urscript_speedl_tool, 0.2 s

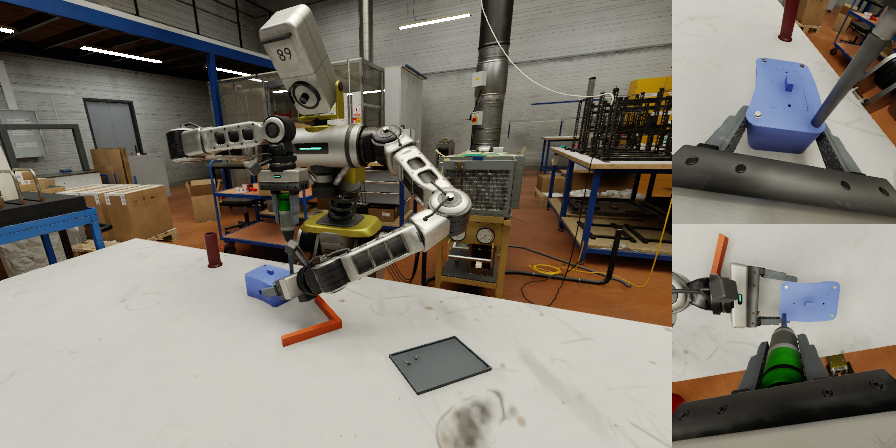R -129 197 740, 0 100 -1, -91 0 42, 35. L -153 366 720, -63 43 65, 72 0 69, 81. Base. Camera 406, -1 28 96, 100 5 0

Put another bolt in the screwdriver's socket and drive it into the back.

speedl(in_tool([0.000, 0.000, 0.000, 0.00, 0.00, 0.00]), a=5) # right
rq_move(198) # right
speedl(in_tool([0.000, 0.000, 0.000, 0.00, 0.00, 0.00]), a=5) # left
rq_move(90) # left
set_base([0.000, 0.000, 0.00])
